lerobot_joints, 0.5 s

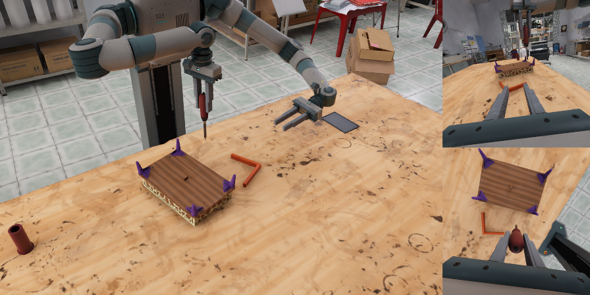R joints 95 31 -87 115 -84 93 -23, 521 -95 1023, 0 0 -100, -95 -31 0, 35. L joints 39 48 -49 75 -39 71 -96, 604 216 873, 0 -98 -19, -100 0 1, 40. Torso joints 709. Base. Camera 1458 -644 1684, -66 44 -62, 55 83 0
{"right_j1.pos": 95.4, "right_j2.pos": 30.5, "right_j3.pos": -87.2, "right_j4.pos": 115.4, "right_j5.pos": -83.9, "right_j6.pos": 92.8, "right_j7.pos": -23.3, "right_grip.pos": 28, "left_j1.pos": 38.5, "left_j2.pos": 47.8, "left_j3.pos": -49.2, "left_j4.pos": 74.9, "left_j5.pos": -38.9, "left_j6.pos": 71.1, "left_j7.pos": -96.1, "left_grip.pos": 32, "t1.pos": 708.9, "forward.pos": 0.0, "left.pos": 0.0, "turn_left.pos": 0.0}

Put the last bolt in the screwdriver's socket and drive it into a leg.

{"right_j1.pos": 93.6, "right_j2.pos": 46.6, "right_j3.pos": -87.6, "right_j4.pos": 126.7, "right_j5.pos": -85.2, "right_j6.pos": 92.6, "right_j7.pos": -29.5, "right_grip.pos": 0, "left_j1.pos": 38.6, "left_j2.pos": 47.7, "left_j3.pos": -49.7, "left_j4.pos": 74.3, "left_j5.pos": -38.6, "left_j6.pos": 71.2, "left_j7.pos": -96.8, "left_grip.pos": 32, "t1.pos": 713.4, "forward.pos": 0.0, "left.pos": 0.0, "turn_left.pos": 0.0}
